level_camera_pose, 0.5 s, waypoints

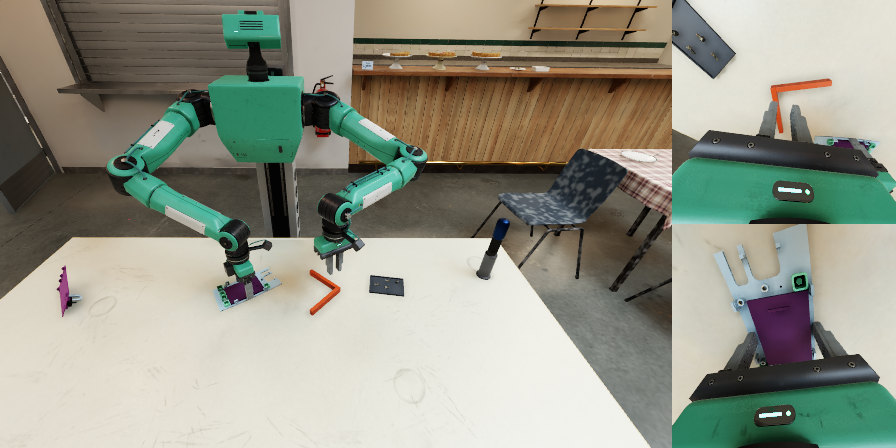R -288 731 707, -2 100 1, 58 1 -82, 82. L 3 627 684, 0 100 1, -85 0 -53, 20. Base. Camera 1510, 1 56 83, 100 -1 0
R428683427498600501558501418082 L501657421500600501415500447020 B500500500

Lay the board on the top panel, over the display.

R426668427498600500556501417078 L501657421500600500415500447020
